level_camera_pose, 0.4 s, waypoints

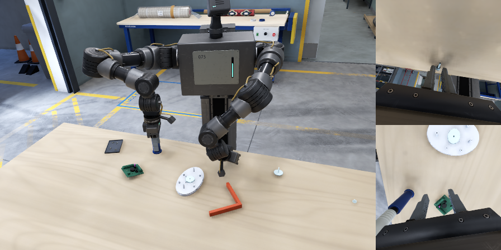R -191 713 1018, 0 100 0, -1 0 -100, 48. L 149 842 1046, 39 71 59, -84 0 55, 16. Base. Camera 865, -4 52 85, 100 7 0
R452678504500600500499500400048 L537711512539571559416500555016 B500500500

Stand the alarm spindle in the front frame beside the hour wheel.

L537713512539571559416500555016
